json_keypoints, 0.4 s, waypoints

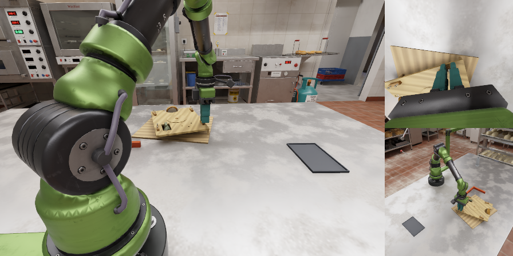R 447 -186 59, 0 0 -100, -99 -11 0, 11. Camera -174 -122 314, 90 -2 -43, -3 -100 -1
{"arm": {"points": [446.8, -186.1, 179.2, 462.7, -184.6, 59.3, 431.6, -188.1, 59.2]}}

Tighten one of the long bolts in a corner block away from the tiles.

{"arm": {"points": [449.5, -185.1, 178.4, 462.5, -175.8, 58.4, 437.4, -194.3, 58.3]}}
